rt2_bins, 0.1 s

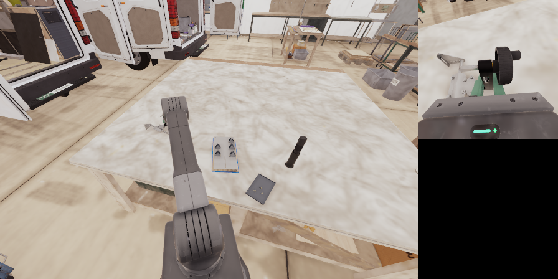R 901 184 39, 52 59 -61, 75 -66 0, 18. Base. Camera -84 -11 736, 72 -10 -68, -13 -99 0

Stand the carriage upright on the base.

0 128 128 130 128 128 128 255 128 128 128
